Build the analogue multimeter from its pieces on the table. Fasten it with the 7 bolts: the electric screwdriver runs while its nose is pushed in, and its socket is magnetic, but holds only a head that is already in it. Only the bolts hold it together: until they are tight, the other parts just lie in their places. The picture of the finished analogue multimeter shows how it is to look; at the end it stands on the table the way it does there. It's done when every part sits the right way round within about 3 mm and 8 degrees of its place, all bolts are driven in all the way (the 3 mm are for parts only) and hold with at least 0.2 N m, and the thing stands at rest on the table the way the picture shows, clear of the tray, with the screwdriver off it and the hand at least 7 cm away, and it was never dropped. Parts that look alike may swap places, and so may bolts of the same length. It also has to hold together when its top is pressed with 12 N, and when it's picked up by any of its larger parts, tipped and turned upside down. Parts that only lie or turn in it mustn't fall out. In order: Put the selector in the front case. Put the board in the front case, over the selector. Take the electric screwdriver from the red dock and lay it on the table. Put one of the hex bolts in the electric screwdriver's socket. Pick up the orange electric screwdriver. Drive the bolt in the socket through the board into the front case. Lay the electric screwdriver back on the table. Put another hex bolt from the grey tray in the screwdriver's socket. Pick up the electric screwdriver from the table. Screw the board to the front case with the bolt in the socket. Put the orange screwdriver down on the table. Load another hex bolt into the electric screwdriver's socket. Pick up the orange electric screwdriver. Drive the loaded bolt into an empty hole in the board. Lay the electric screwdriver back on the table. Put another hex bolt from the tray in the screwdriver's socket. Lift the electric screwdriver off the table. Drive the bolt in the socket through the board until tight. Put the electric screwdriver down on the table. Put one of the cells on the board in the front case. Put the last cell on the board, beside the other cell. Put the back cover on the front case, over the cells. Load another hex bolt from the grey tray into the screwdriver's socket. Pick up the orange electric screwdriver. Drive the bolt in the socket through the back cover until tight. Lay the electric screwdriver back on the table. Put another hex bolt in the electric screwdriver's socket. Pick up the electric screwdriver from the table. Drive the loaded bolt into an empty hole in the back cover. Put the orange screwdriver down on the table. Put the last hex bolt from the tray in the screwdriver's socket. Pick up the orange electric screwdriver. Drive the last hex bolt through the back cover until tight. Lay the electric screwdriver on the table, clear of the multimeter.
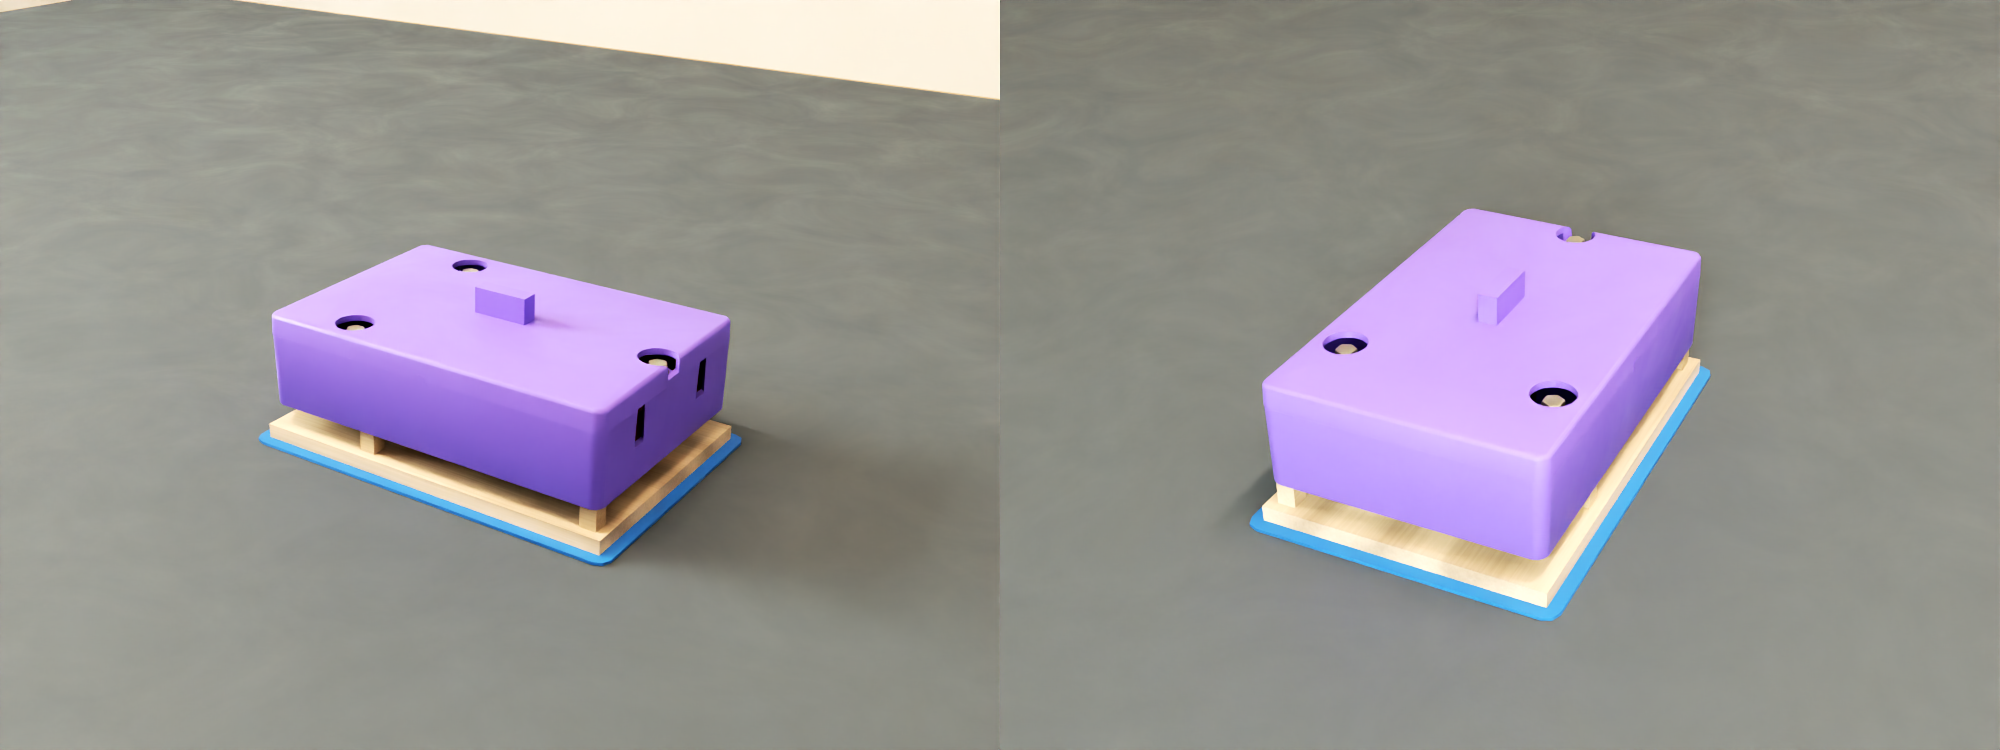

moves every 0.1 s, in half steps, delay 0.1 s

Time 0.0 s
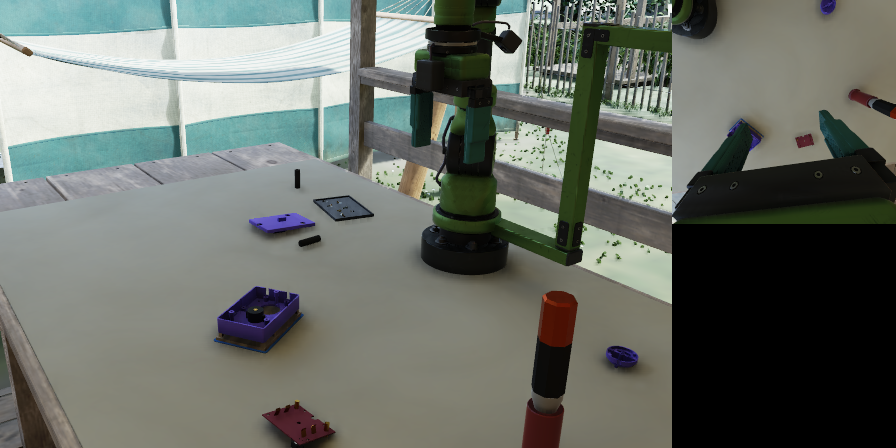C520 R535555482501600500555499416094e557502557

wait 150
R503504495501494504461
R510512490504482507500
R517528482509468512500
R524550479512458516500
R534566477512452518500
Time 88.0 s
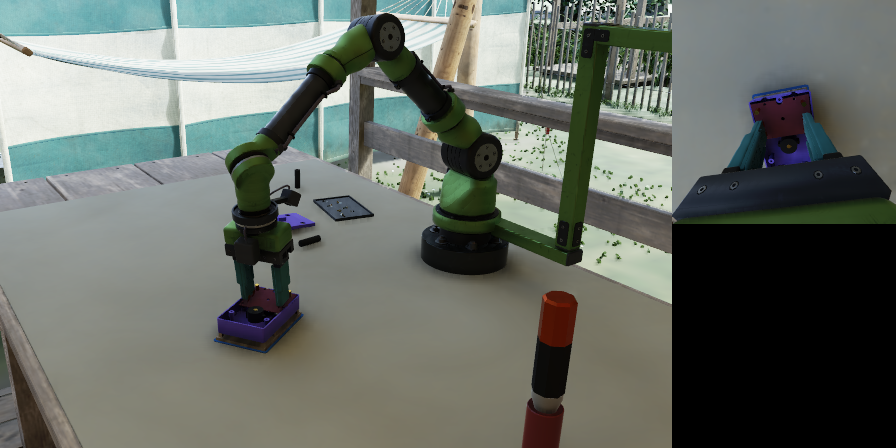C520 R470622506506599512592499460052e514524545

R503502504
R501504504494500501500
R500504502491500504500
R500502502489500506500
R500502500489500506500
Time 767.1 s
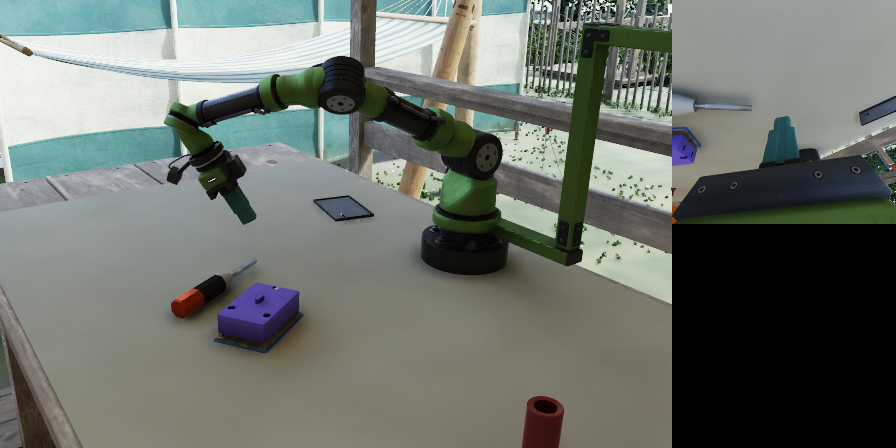C520 R458613576548588503517487598000e500542543

R538496574511566506500
R542498573511566506500
R546502572512566508500
R549506569512566508500
R553510567509566506500
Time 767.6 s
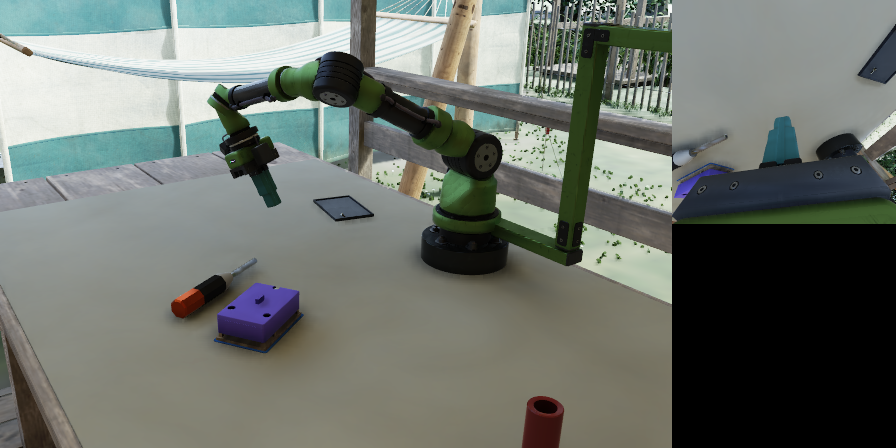C520 R468612594539591486567482572000e498541547

R556514564510566508500
R560516561510564510500
R559518559510564510500
R559522557510566510500
R558526553509564512500
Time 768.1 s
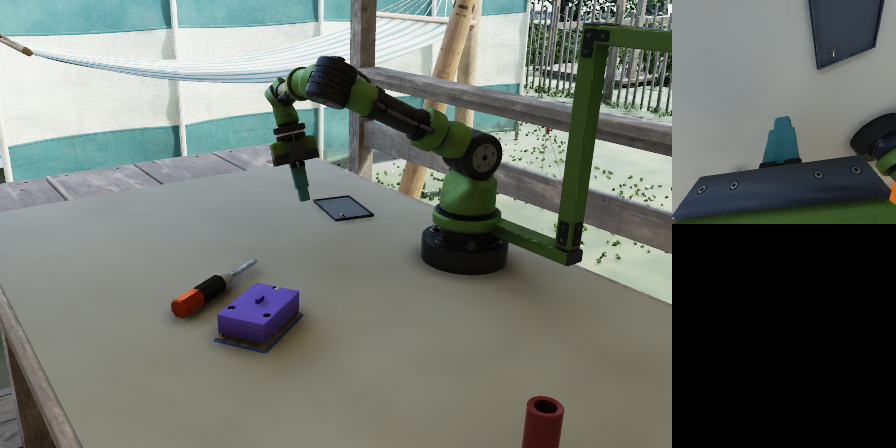C520 R485616613517596476598486511000e494545554

R555530550509558514500
R552532544509552514500
R542534536507540513500
R530534526506528509500
R517524515503514505500
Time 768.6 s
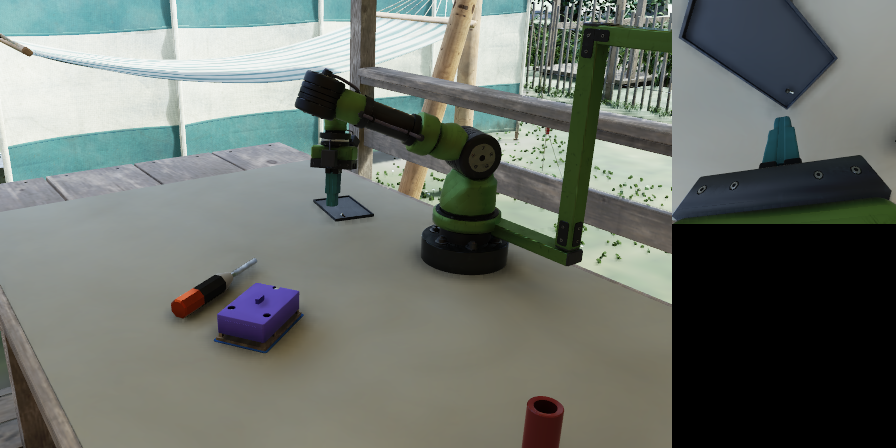C520 R497624624494598479594498466000e490550560

hold
hold
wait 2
R500500500
hold
hold
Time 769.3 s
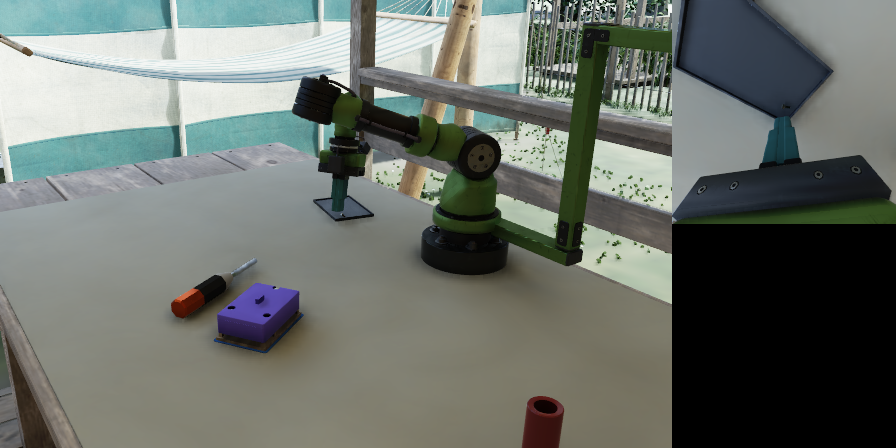C520 R500627626491598481592501460000e489553562

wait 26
R502502500
R504504497
R505508497
R506510499
R506510499
R504510499
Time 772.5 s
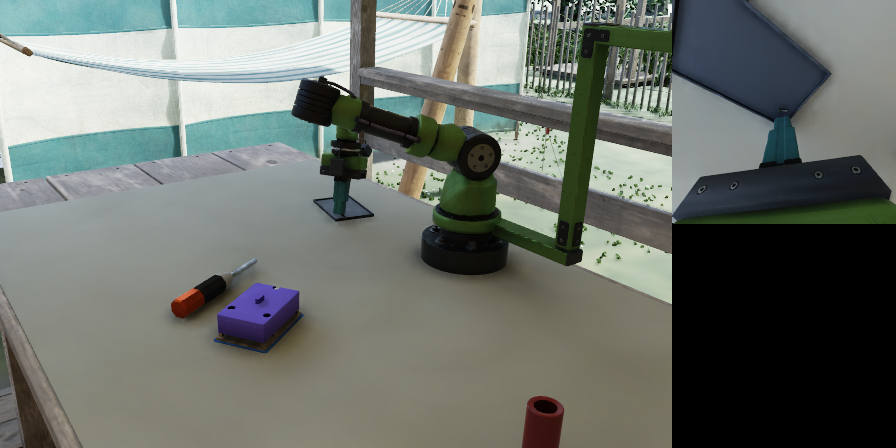C520 R501629625491598481592501460000e489553562

R502510500
R500510502
hold
R500500500
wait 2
R500500500
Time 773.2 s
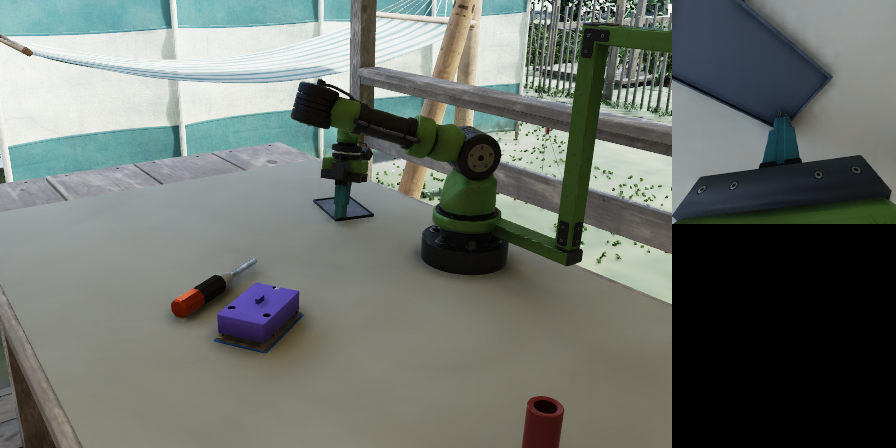C520 R501630625491598481592501460000e488555563

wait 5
R498498500
R496498501
R499498504
R504500509
R505500513
R505500513
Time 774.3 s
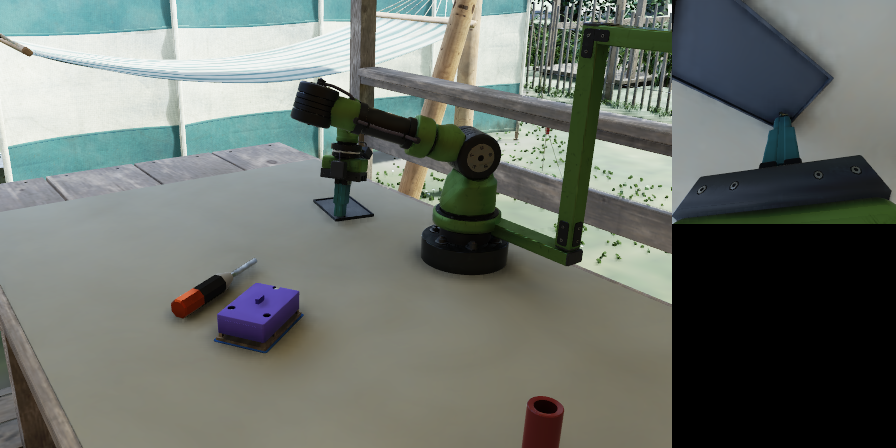C520 R501630626491598481592501460000e488554564

R504500511
R504500509
R504500511
R504500511
R507500513
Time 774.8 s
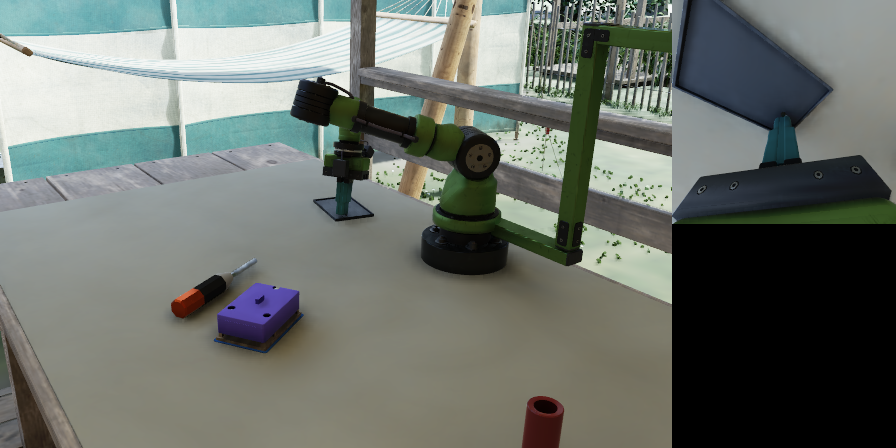C520 R502630629491598481592501460000e488554567

R507500513
R505500513
R502498512
R501494504
R497490496
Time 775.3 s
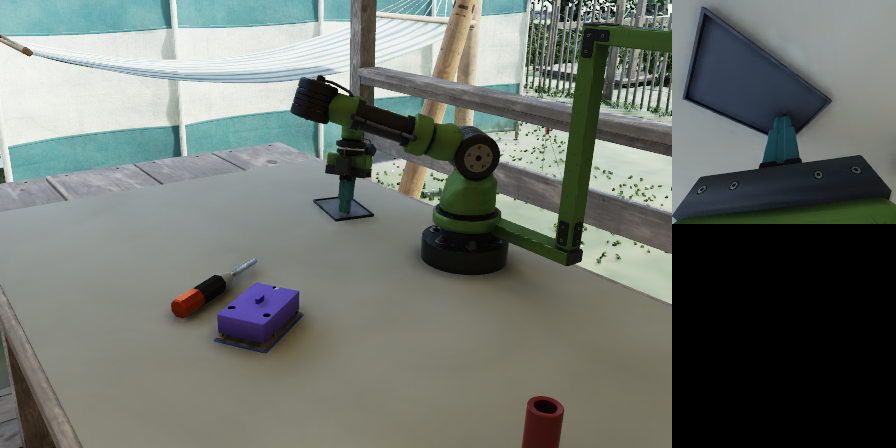C520 R504630633491598481592501460000e488554571

R496486493
R497486495
hold
R500498500
hold
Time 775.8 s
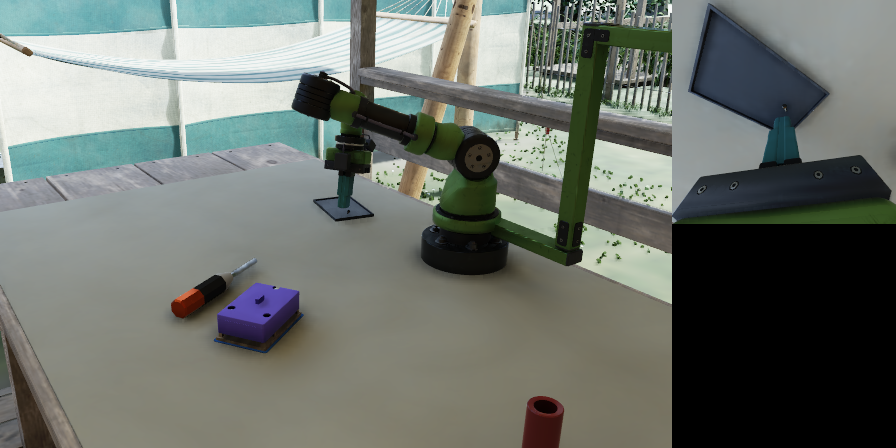C520 R503627632491598481592501460000e489552569

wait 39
R500500500500500500514
R500492500502492500512
R500480502505478503500
R503478504506462507500
R505482505506450509500
R507488505508442509500
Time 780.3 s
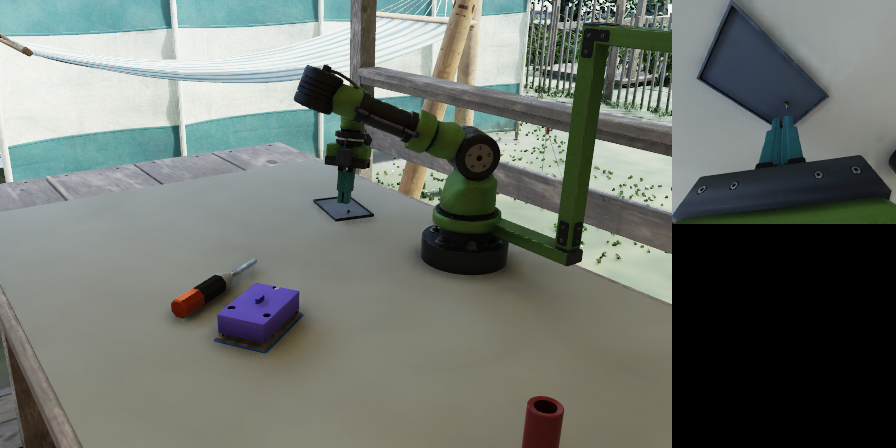C520 R503624632491598483597504475011e490548569

R508490507510438508500
R508492507510434508500
R506494507510432508500
R506496507509432506500
R508496507509434506500
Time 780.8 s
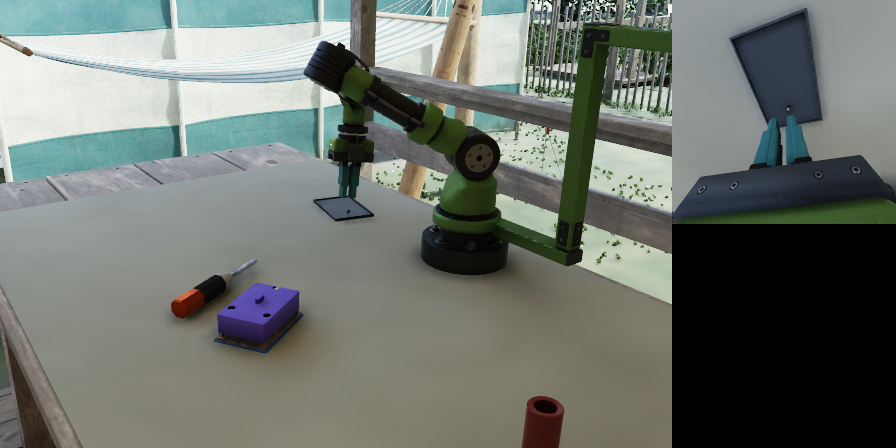C520 R505621634493599487591511540012e497536570

R508496507509434506500
R508498507507432505500
R508500509507432505500
R508502509509432504500
R508502509509432504500
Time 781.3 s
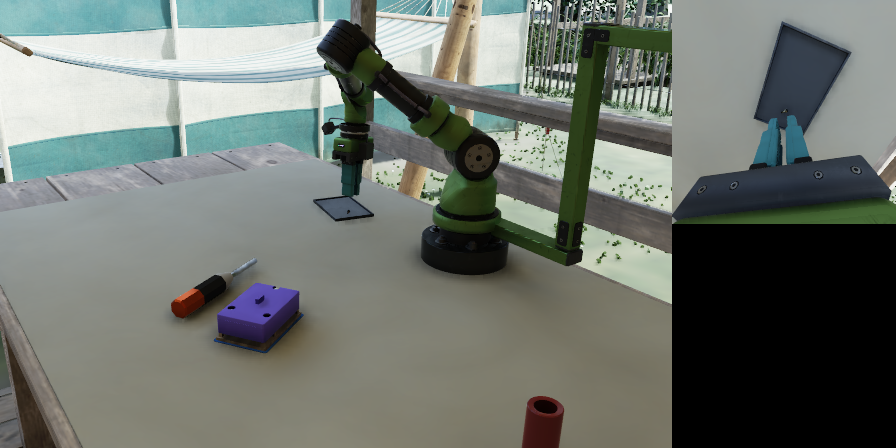C520 R507621636495599491555510583012e502529572

R508504507507432503500
R508504507506434501500
R506506507506434501500
R508508507506432501500
R508510507506432501500
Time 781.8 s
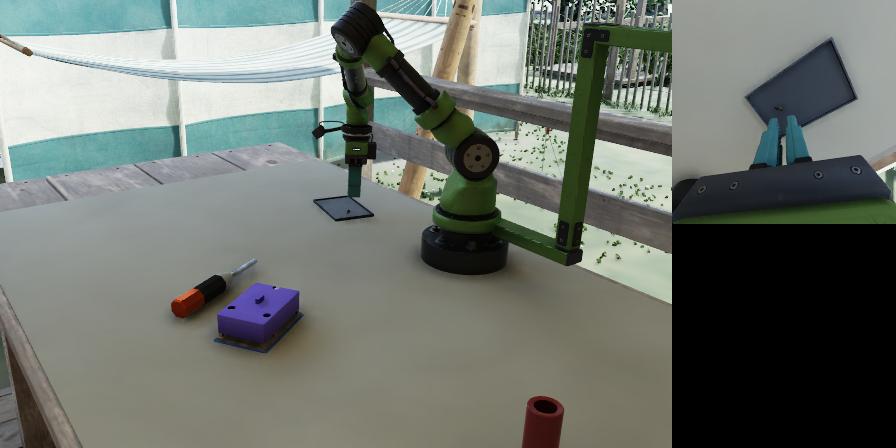C520 R509622638497600496488504599012e509521576

R508512507506436501500
R507514505504442499500
R507518503504452497500
R503524504504462499500
R500518502502476500500
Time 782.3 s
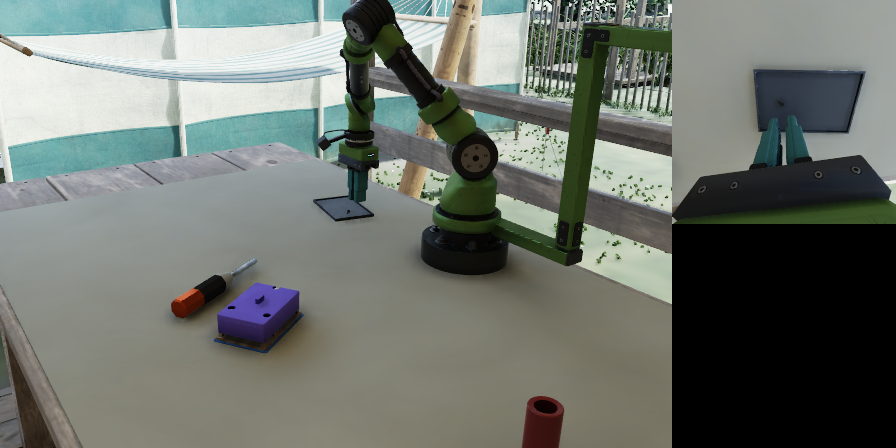C520 R511625639499600499442500582012e513519579

R500508502
hold
hold
hold
hold
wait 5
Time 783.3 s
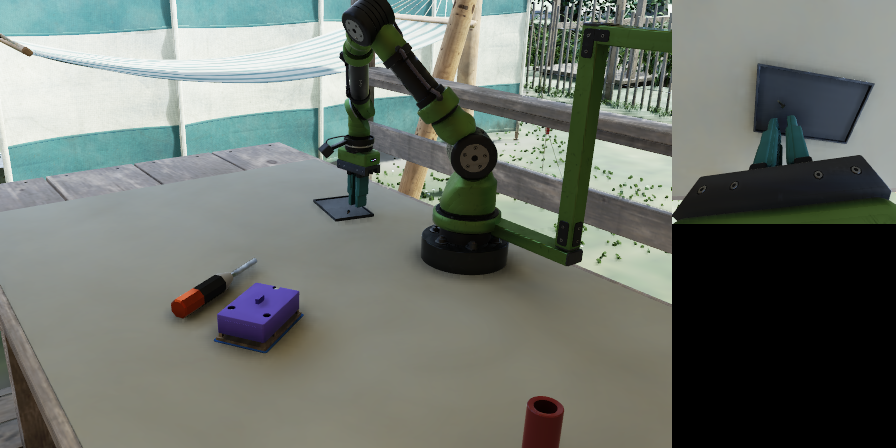C520 R511628639499600500434499575012e512519581

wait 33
R500496500
R498478500500502500500
R496456503498508502540
R489448508496520503540
R482452514497534505540
R477464519497546507540
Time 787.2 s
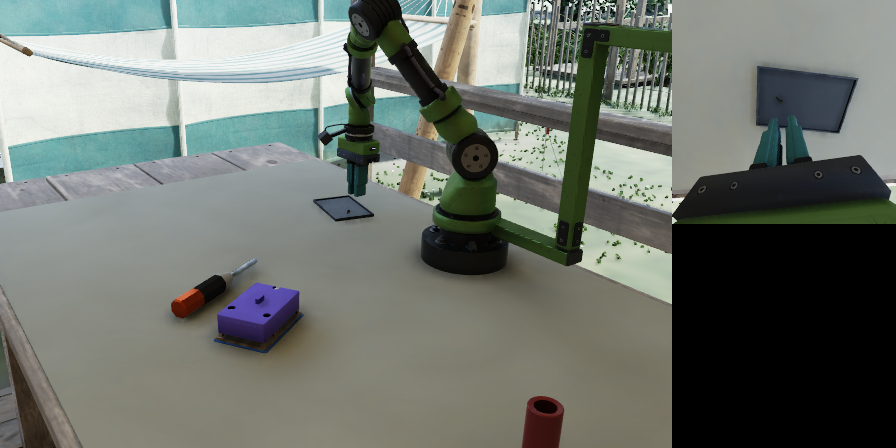C520 R510620640498600499440499580013e515516578

R476472521495550507540
R480484521495546507540
R487496517497538505538e478518505
R494502509498522502500
R496500503500508502500
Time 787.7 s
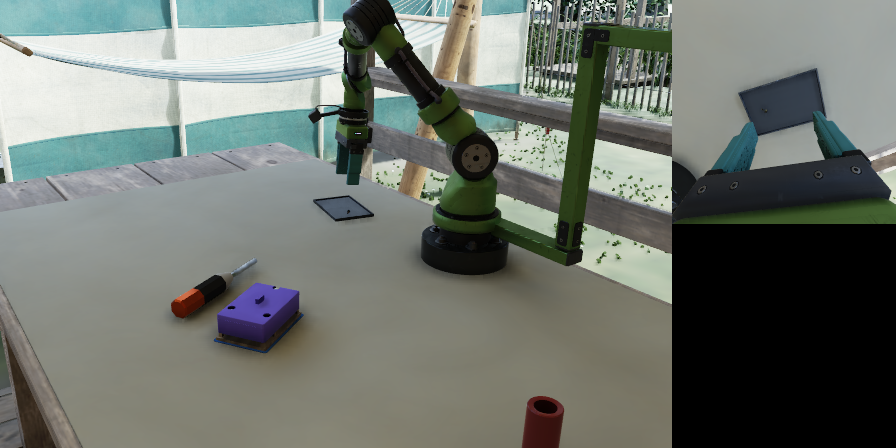C520 R505614645492600498477500597085e512519578

hold
R500500500
hold
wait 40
R500500498500502500460
R494496489497510505460
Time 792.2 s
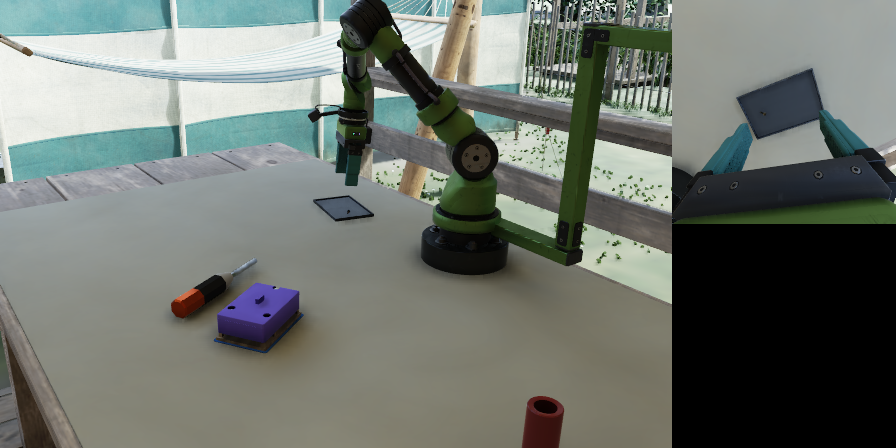C520 R504614646491600498480500598094e511520578

R485496479494520511460
R481502469493534514460
R481510467493544516460
R482516471491552514460
R484516475491558514470
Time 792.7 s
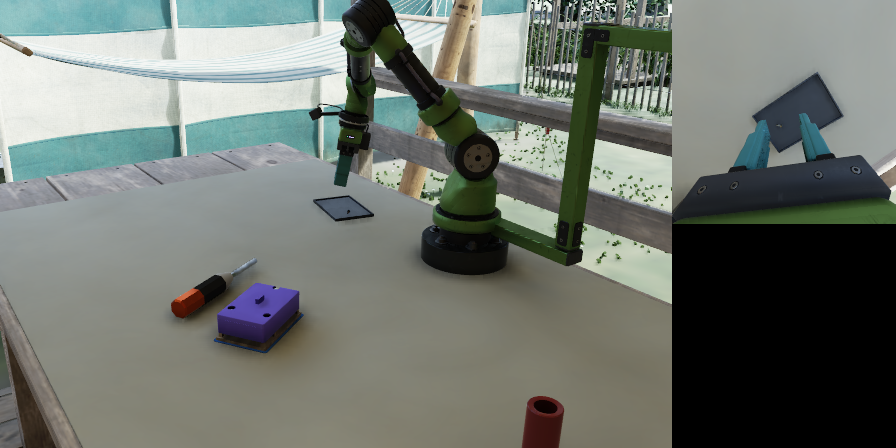C520 R500615639479598497508505600035e512518574

R488514480490562510500
R491512486488562509500
R494512491485562507500
R498510492485562505500
R501510494484562503500
